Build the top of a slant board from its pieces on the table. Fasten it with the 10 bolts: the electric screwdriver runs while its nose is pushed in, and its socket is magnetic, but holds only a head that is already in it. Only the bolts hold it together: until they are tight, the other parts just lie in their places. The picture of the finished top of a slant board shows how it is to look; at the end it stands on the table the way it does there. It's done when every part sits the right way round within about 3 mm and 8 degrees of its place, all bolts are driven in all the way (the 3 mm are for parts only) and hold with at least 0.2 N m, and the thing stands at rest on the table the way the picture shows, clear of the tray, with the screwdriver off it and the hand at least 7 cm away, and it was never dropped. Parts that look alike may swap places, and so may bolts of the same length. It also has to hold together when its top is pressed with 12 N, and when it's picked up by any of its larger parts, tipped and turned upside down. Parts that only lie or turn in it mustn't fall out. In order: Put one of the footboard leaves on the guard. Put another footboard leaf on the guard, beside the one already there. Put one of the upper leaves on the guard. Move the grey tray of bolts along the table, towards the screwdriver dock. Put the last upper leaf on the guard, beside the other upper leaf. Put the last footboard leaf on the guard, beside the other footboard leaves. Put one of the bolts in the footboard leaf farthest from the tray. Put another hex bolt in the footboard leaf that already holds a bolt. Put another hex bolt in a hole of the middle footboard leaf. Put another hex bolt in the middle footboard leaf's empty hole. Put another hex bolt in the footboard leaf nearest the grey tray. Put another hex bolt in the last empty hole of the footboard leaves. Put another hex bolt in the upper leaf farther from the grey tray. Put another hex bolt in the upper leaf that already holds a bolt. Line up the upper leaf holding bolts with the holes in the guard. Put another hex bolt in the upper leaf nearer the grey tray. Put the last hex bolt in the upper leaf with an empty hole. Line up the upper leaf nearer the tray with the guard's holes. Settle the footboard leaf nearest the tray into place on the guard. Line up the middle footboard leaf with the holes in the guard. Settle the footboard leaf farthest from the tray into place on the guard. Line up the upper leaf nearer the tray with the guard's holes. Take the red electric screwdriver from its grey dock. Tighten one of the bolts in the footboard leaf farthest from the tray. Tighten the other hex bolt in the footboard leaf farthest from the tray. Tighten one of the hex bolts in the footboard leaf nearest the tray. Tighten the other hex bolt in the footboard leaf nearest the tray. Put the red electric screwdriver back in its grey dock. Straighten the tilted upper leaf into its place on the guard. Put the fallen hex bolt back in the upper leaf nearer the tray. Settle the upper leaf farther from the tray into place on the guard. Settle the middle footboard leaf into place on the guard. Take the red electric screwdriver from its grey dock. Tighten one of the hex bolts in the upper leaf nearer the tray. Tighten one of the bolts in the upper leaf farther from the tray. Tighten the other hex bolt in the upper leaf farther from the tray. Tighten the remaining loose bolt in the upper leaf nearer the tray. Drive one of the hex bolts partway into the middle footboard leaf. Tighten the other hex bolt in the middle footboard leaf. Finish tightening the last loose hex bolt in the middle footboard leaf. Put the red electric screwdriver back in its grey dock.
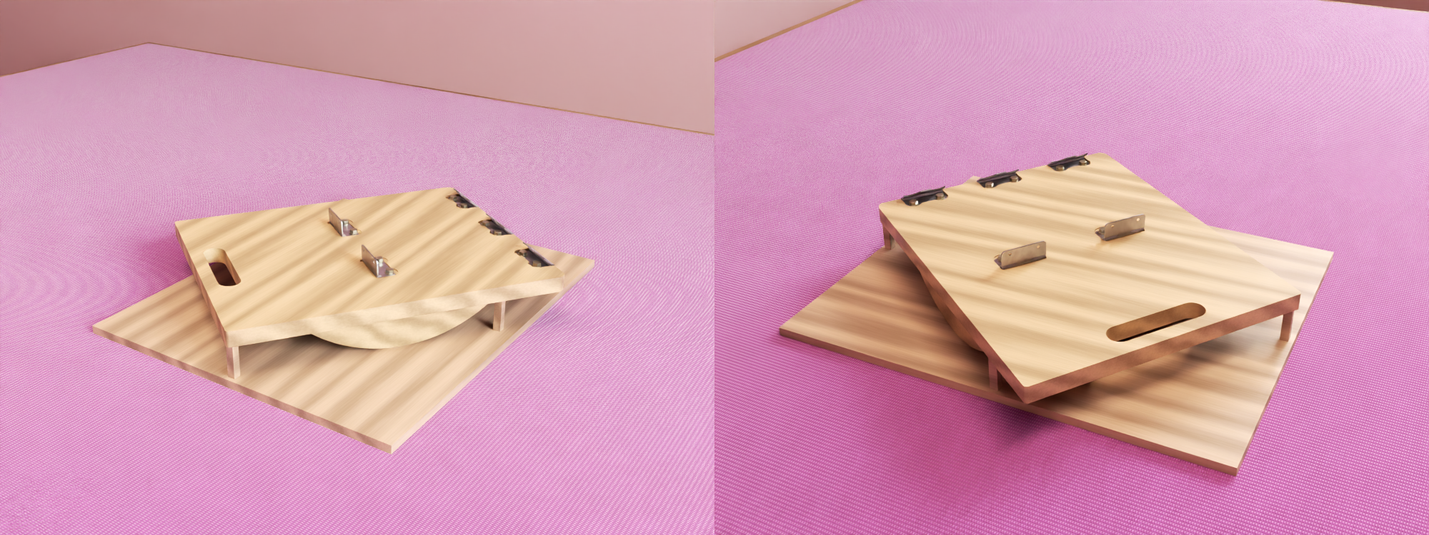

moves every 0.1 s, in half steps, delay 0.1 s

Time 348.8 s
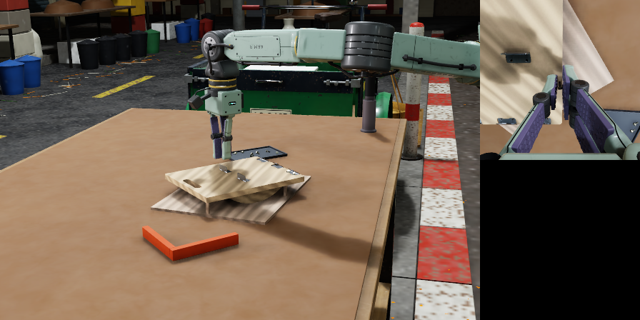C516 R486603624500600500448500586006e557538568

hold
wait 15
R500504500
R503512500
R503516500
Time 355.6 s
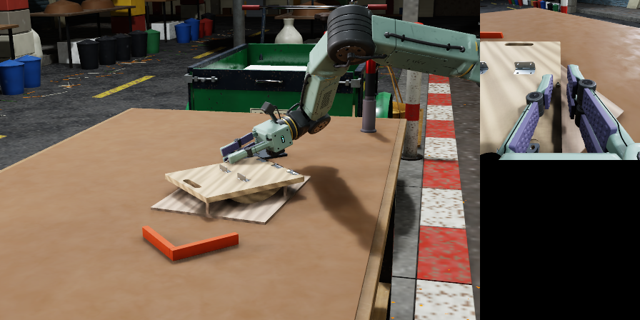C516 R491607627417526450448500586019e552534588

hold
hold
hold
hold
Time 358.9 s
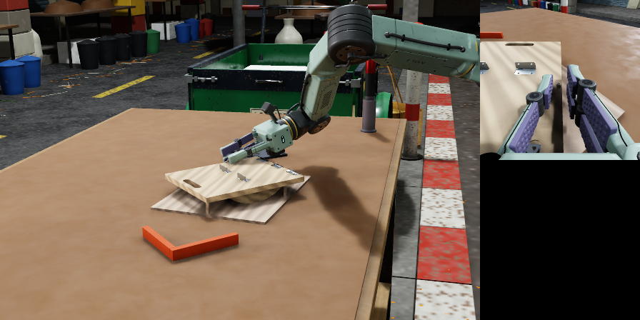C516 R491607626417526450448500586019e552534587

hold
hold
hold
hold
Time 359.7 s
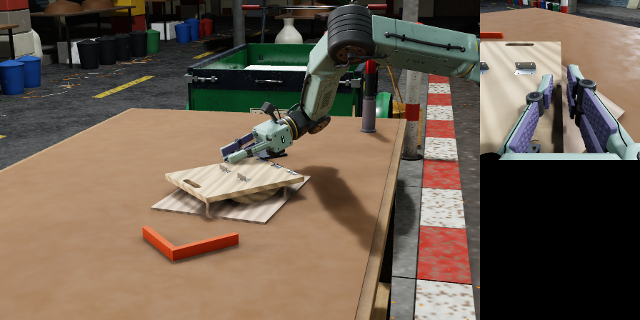C516 R491607626417526450448500586019e552534587

hold
hold
R500500500500500500482
hold
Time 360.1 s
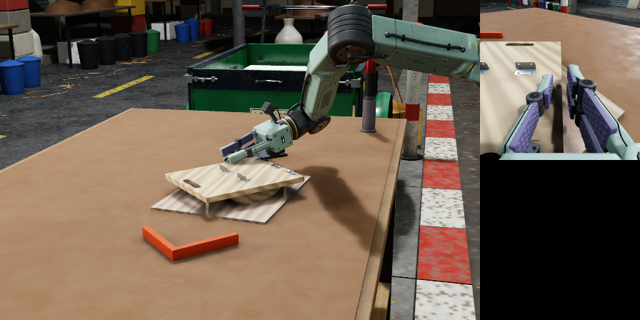C516 R491607626417526450448500586019e552534587

hold
hold
hold
hold
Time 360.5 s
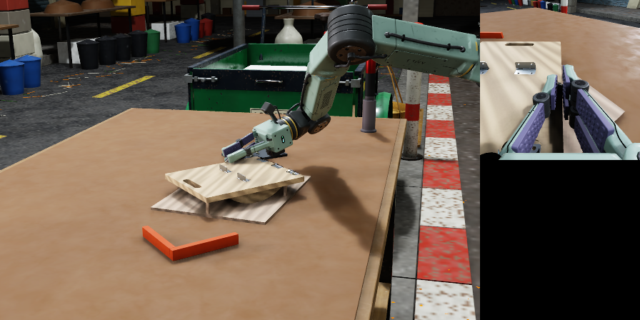C516 R491607626417526450448500586006e552534587

hold
hold
hold
hold
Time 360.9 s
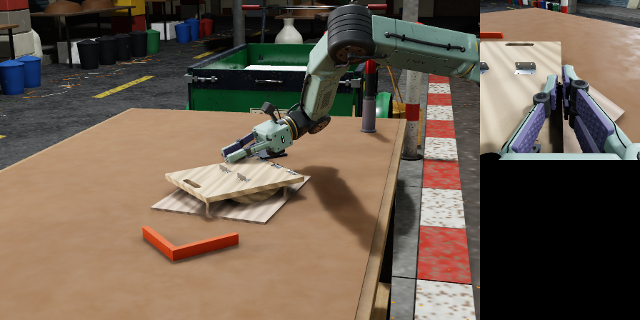C516 R491607626417526450448500586006e552534587

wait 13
R500498500
R500488500503500494500
R499476499507500487500
R496464496519498468500
R493460493530500448500e534474409
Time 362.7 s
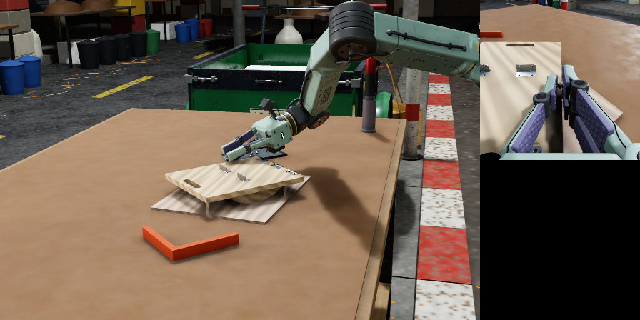C516 R491604626419531451448500586006e554531585

R493462493536512434500e544500379
R496474487536526431500e547524376
R499484487533538431500
R500488486528546431500
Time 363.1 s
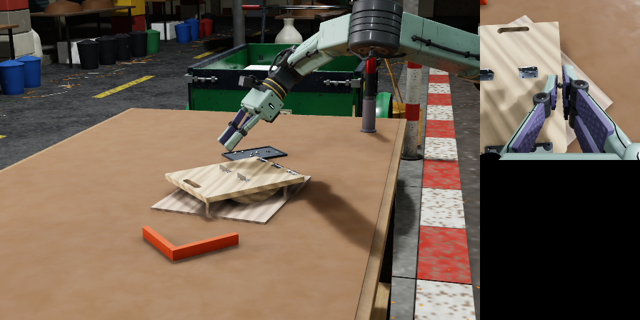C516 R490597625439572468456502590006e562530564

R503494489521554432500
R506502492514558437500e490540496
R510504493502566448500
R516504496496576465500
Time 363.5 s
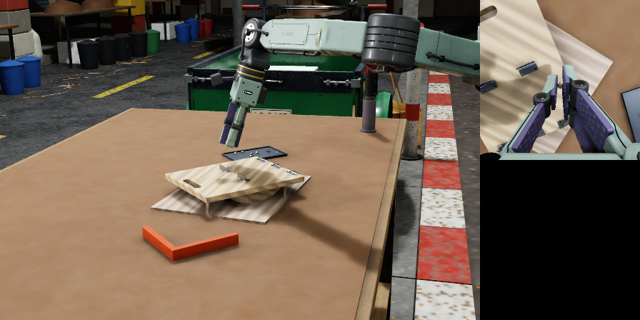C516 R490595622475597497492501600006e565535556

R520502495493582482500e497502506
R523500495493584493500
R524502493494588500500
R523502495496588501500
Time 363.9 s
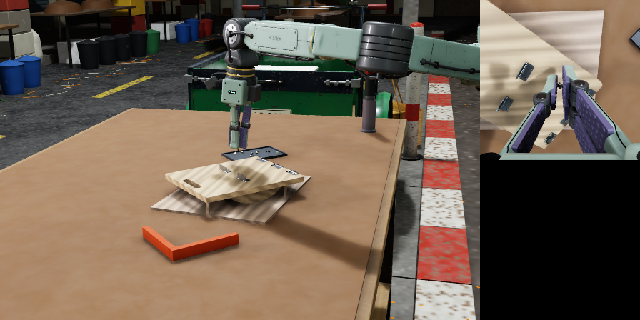C516 R494596621492600501548503588006e563537557

R524502493496586501500
R527502493496588501500
R527502490496588501500
R524502493497586500500
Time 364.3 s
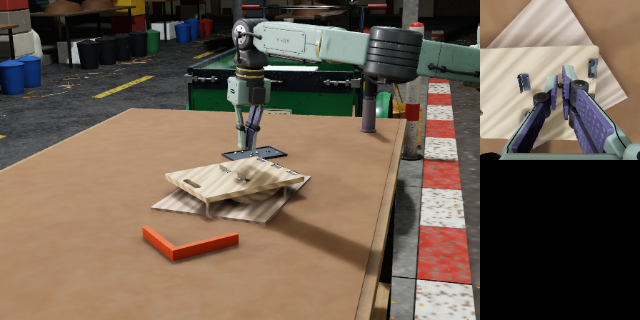C516 R500596620492600503591506542006e566539552

R524502493497586503500
R526502492499588504500
R527502490500588503500
R526502489500586503500
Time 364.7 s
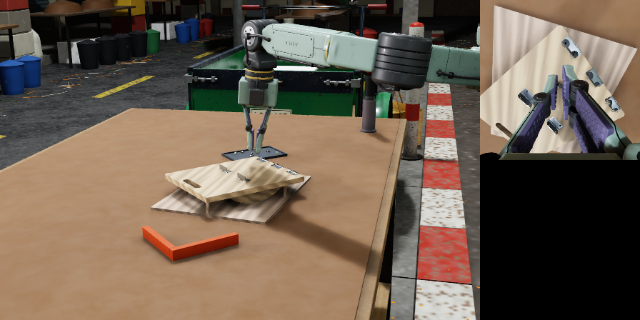C516 R505597618493600506598508480006e569542547

R524502488500588503500
R524502488500588503500
R523502489501588504500
R521502490501586504500
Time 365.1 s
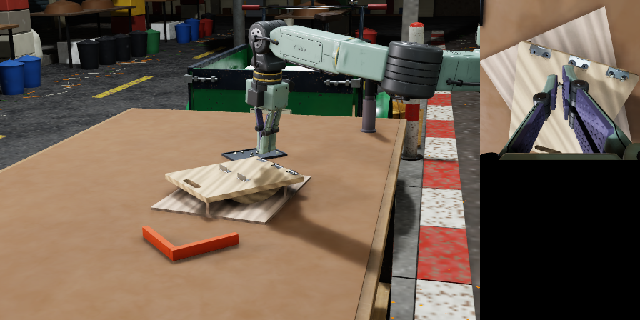C516 R510597615496599510566510426006e573545542

R521502488503586503500
R520500486503588503500
R519500488503582503500
R517500489503572500500
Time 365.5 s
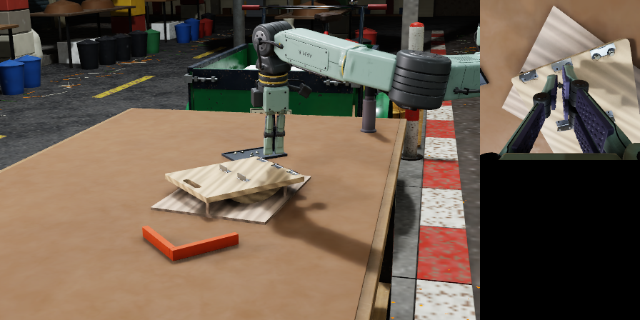C516 R515597613500599513510513401006e575549539

R513502490503564500500
R510506493503554500500
R509512494501546501500
R506516494500536500500
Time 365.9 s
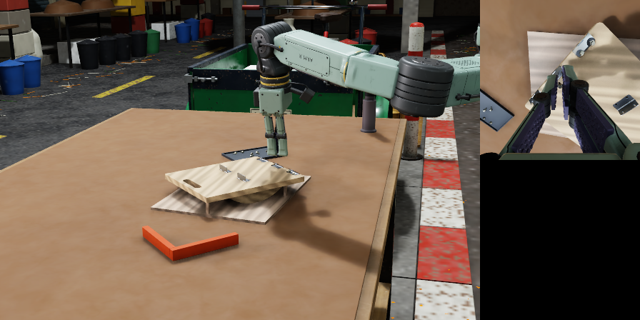C516 R518598611506599514463515408006e576552538

R504520496500522500500
R501524499500510500500
R500520500500504500500
hold
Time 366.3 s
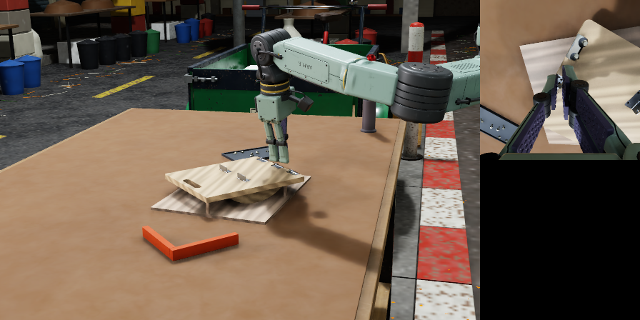C516 R518602610508599513447515416006e576555538

hold
hold
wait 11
R500504500
R499510501
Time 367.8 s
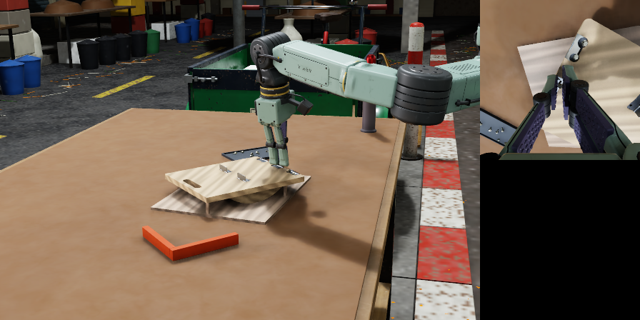C516 R518603610508599513447515417006e576555538

R499510501
R500508500
hold
R501504499
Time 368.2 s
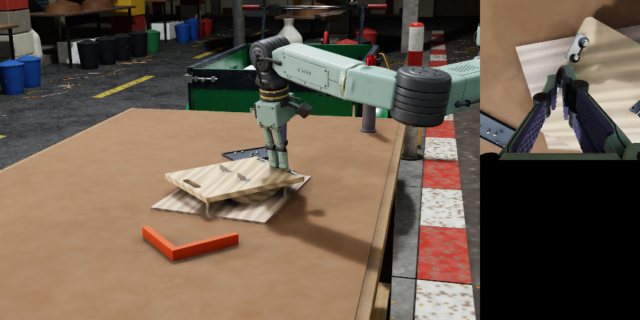C516 R518605610509599513447515417006e576556538

hold
R500504497
R499504499
R497502500
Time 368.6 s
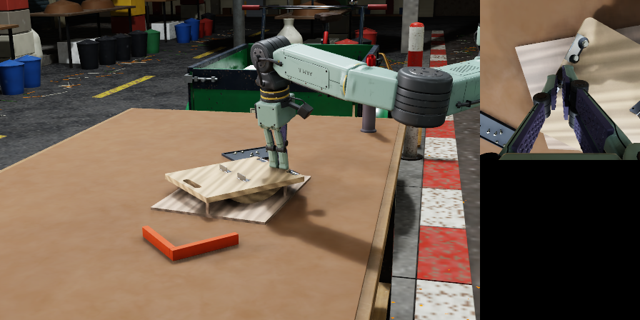C516 R518605610508599513447516417006e576556538

hold
R500502500
R499502499
hold
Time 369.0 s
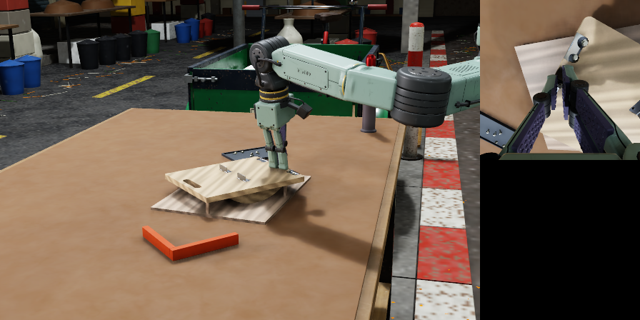C516 R518605610509599513447515417006e576556538

hold
R499502496
hold
R497502497
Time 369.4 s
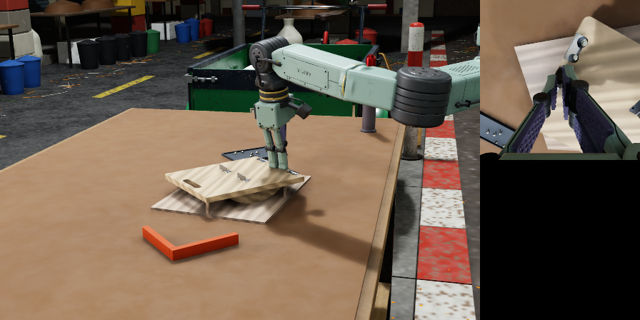C516 R518605610509599513447516417006e576556538

R497504497
hold
hold
R500506497
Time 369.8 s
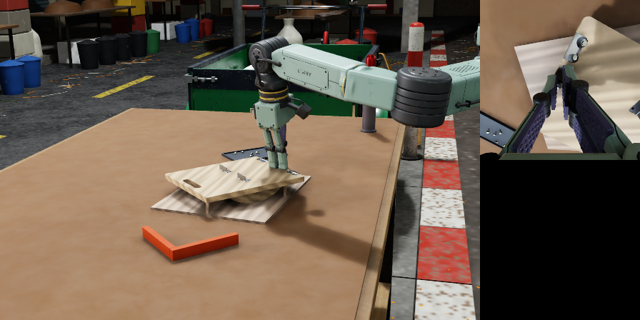C516 R518605610509599513446516417006e576556538

hold
R501506499
R500506500
R500504500
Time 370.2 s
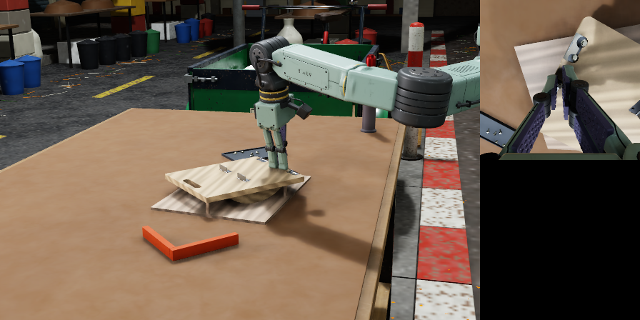C516 R518605610508599513447516417006e576556538

R499504501
R497504500
hold
R499504496
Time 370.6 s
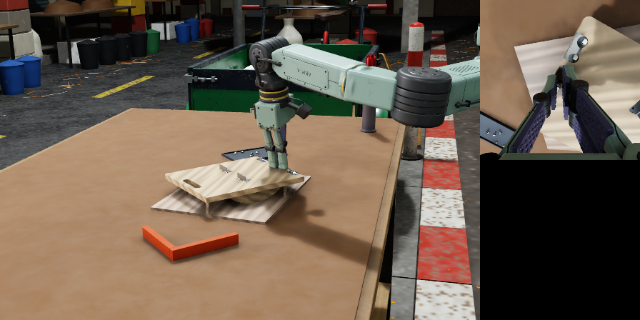C516 R518605610509599513447516417006e576556538

hold
hold
hold
hold
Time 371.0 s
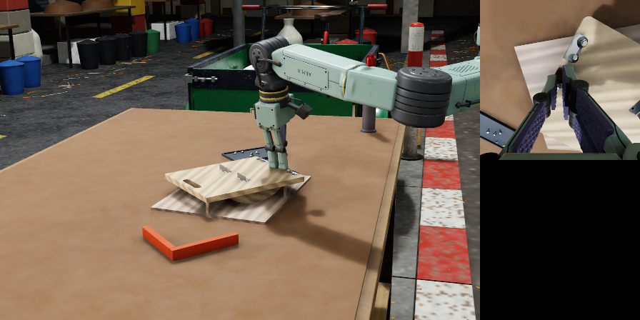C516 R518605610509599513447516417006e576556538

hold
hold
hold
hold
